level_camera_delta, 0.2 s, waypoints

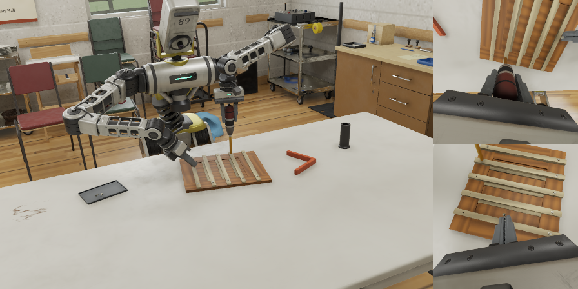R -124 684 1428, 57 79 25, 55 -14 -82, 2. L 22 564 1565, 0 100 0, -99 0 -14, 36. Base. Camera 734, -2 39 92, 100 5 0

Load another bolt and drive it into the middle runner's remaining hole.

R545505510517516495498 L500503500499500500464 B500500500
